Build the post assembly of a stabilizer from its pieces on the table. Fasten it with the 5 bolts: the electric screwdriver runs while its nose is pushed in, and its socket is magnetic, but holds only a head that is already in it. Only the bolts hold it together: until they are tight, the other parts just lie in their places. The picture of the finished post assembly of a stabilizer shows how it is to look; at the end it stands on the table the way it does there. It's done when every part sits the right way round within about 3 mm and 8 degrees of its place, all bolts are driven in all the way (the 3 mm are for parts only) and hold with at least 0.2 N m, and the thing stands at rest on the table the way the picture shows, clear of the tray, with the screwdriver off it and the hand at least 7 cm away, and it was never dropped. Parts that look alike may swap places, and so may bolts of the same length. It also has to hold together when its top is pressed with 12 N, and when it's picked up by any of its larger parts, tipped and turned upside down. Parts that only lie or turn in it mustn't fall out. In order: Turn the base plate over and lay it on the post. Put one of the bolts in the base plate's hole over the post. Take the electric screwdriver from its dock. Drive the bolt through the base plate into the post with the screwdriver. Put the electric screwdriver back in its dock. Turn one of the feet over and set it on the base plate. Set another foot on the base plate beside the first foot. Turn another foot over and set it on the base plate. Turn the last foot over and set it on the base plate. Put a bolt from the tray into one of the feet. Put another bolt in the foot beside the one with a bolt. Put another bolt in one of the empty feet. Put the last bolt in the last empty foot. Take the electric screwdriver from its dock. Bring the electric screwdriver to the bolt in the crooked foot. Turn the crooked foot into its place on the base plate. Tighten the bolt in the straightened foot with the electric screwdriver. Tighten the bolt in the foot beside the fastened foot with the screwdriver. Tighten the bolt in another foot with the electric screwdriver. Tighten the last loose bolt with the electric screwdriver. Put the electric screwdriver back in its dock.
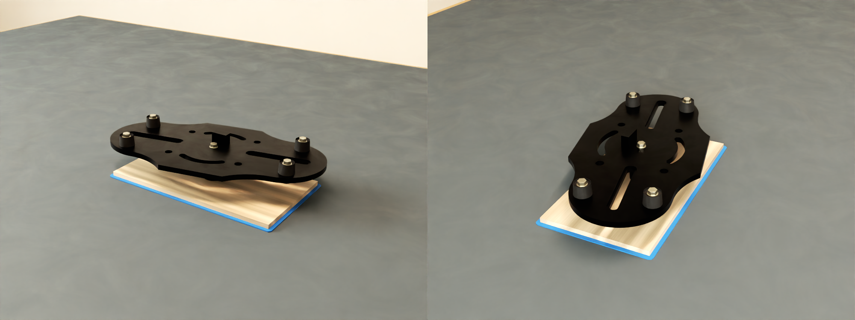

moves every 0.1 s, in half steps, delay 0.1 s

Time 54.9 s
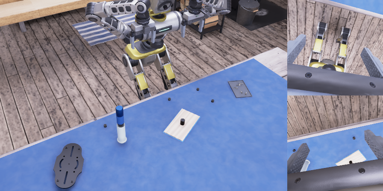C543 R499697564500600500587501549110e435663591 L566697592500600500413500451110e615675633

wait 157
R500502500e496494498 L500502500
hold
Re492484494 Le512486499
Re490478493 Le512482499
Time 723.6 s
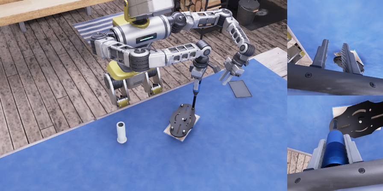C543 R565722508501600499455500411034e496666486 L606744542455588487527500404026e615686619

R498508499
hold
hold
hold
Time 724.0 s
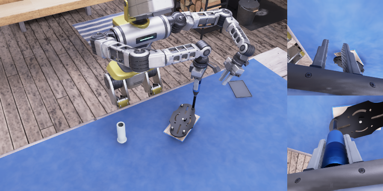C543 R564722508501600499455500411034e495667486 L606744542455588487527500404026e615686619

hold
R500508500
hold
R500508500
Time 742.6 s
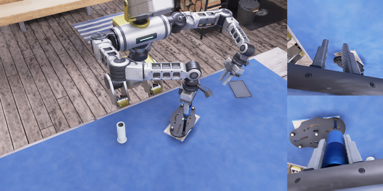C543 R548721467501600499455500411034e475668473 L606744542455588487527500404026e615686619

hold
hold
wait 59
R500500500
R500502500
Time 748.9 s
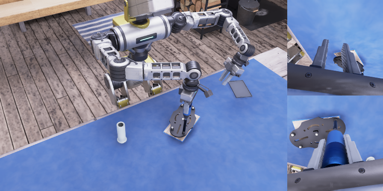C543 R548721467501600499455500411034e475668473 L606744542455588487527500404026e615686619

hold
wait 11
R502496501
R502492501
hold
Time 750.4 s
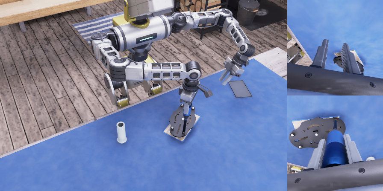C543 R548721468501600499455500411034e476668473 L606744542455588487527500404026e615686619

hold
R500500500
R500502500
R500502500
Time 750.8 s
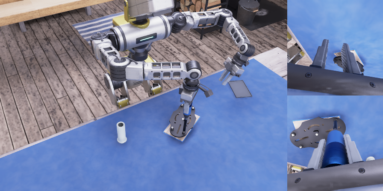C543 R548721468501600499455500411034e476668473 L606744542455588487527500404026e615686619

R500502500
hold
hold
hold
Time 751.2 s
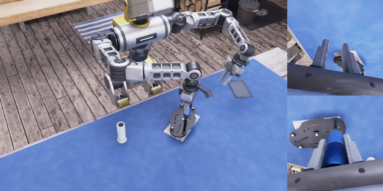C543 R548721468501600499455500411034e476668473 L606744542455588487527500404026e615686619

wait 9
R500502500
R500504500
R500506500
R500508500
R500508500
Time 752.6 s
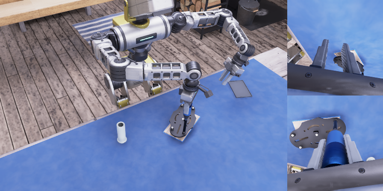C543 R548721468501600499455500411034e476669473 L606744542455588487527500404026e615686619

R500508500
R500508500
R500508500
R500508500
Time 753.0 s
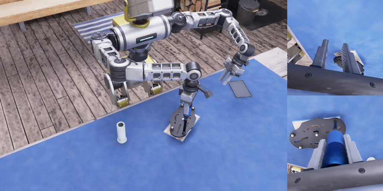C543 R548722468501600499455500411034e476669473 L606744542455588487527500404026e615686619

R500510500
hold
hold
hold
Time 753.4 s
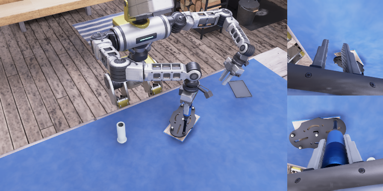C543 R548722468501600499455500411034e476669473 L606744542455588487527500404026e615686619

hold
R498510499
hold
hold
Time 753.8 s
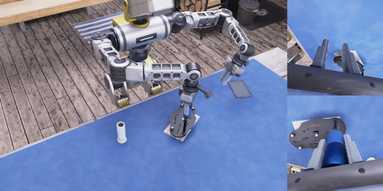C543 R548722468501600499455500411034e475669473 L606744542455588487527500404026e615686619

R500508500
hold
hold
hold
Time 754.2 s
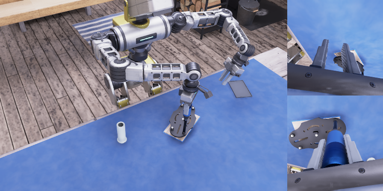C543 R548722468501600499455500411034e476669473 L606744542455588487527500404026e615686619

hold
hold
hold
hold
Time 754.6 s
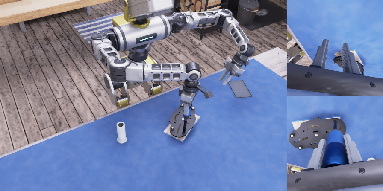C543 R548722468501600499455500411034e476669473 L606744542455588487527500404026e615686619

hold
hold
hold
R498508499
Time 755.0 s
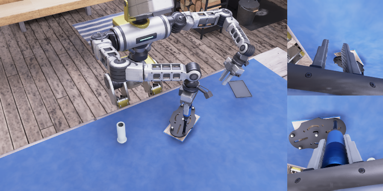C543 R548722468501600499455500411034e476669473 L606744542455588487527500404026e615686619

hold
hold
hold
R500508500
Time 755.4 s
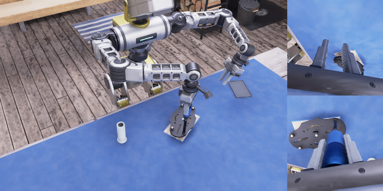C543 R548723468501600499455500411034e475669473 L606744542455588487527500404026e615686619

hold
hold
hold
hold
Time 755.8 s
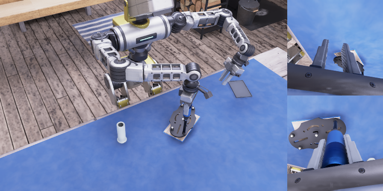C543 R548723468501600499455500411034e476669473 L606744542455588487527500404026e615686619

hold
hold
R500508500
hold
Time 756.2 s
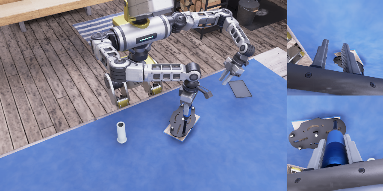C543 R548723468501600499455500411034e476669473 L606744542455588487527500404026e615686619

hold
R500508500
hold
hold
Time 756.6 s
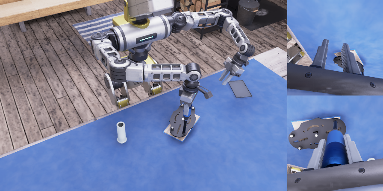C543 R548723468501600499455500411034e476669473 L606744542455588487527500404026e615686619

R500508500
hold
hold
R500508500
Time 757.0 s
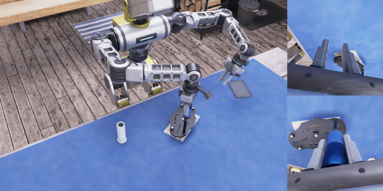C543 R548723468501600499455500411034e476669473 L606744542455588487527500404026e615686619

hold
R500508500
hold
hold
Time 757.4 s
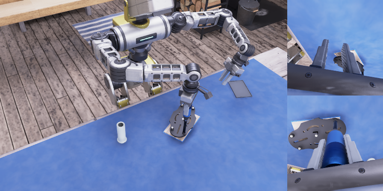C543 R548723468501600499455500411034e476669473 L606744542455588487527500404026e615686619

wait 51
R500506500
R500494500
R498476499
R492464502
R480456507
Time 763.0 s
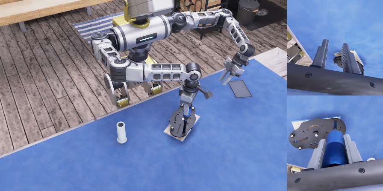C543 R548721467501600499455500411034e475668473 L607744542455588487527500404026e615686619

R456468517
R436482526
R436494526
R447504521
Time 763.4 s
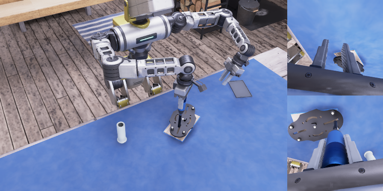C543 R538715472501600499455499411034e464665470 L606744542455588487527500404026e615686619

R467510514
R483512507
R494508503
hold
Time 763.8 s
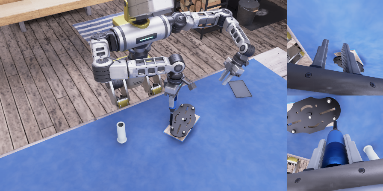C543 R532717474501600499455500411034e459666469 L606744542455588487527500404026e615686619

hold
hold
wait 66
R508500498
R517504493e514498503
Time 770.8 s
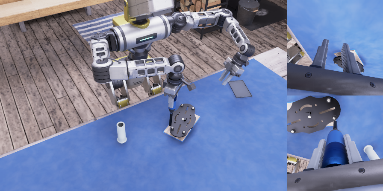C543 R532718474501600499455500411034e460666469 L606744542455588487527500404026e615686619

R515508494
R507508499501498498500
R502506501
R500502500500502500500
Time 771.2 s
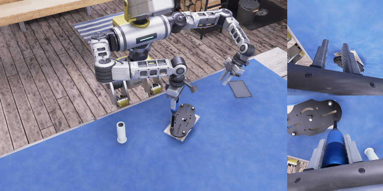C543 R534720473502600500456501410034e461667469 L606744542455588487527500404026e615686619

R501502498500526500500
R501500498500556500500
R500498500500572500500
R499500502500574500500
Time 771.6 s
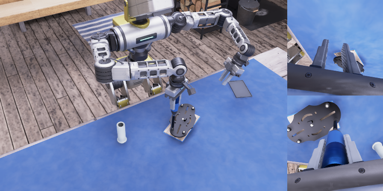C543 R534720473501600499428501430034e462666469 L606744542455588487527500404026e615686619

R499500502500574500500
R500500500500576500500
R500500500500576500500e503486504
R500500500500572500500
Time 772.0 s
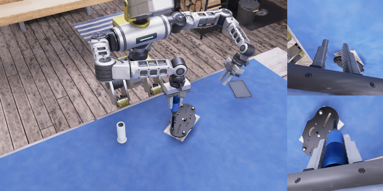C543 R534720473501600499402500478034e462664470 L606744542455588487527500404026e615686619

R500498500500526500500
R500496500500466500500
R500498500500432500500
R500498500500424500500
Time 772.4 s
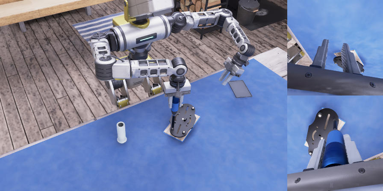C543 R534720473501600499405500468034e462664470 L606744542455588487527500404026e615686619

R502498501500424500500
R502498501500426500500
R500500500500426500500
R500500500500426500500
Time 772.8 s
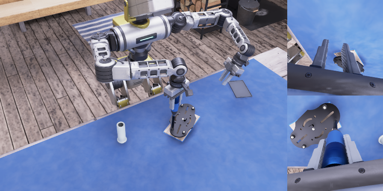C543 R534721473501600499436500423034e462666469 L606744542455588487527500404026e615686619

R500500500500450500500
R500498500500480500500
R500498500500496500500
hold
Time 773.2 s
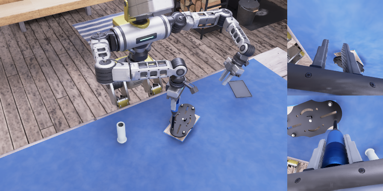C543 R534721473501600499455500411034e462667469 L606744542455588487527500404026e615686619

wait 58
R499496502
hold
R500498500
R500500500
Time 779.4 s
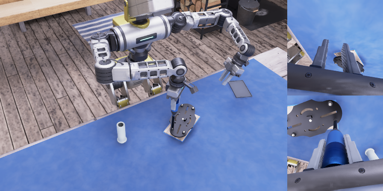C543 R534721473501600499455500411034e462667469 L606744542455588487527500404026e615686619

R500502500
R500502500
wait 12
R500496500
R500494500
hold
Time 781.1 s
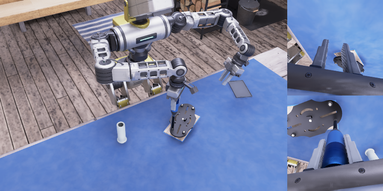C543 R534721473501600500455500411034e462667469 L606744542455588487527500404026e615686619

hold
R500498500
R500500500
R500502500
R500502500
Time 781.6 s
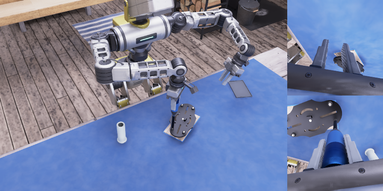C543 R534721473501600499455500411034e462667469 L606744542455588487527500404026e615686619

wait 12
R498498499
R497494501
R499492502
hold
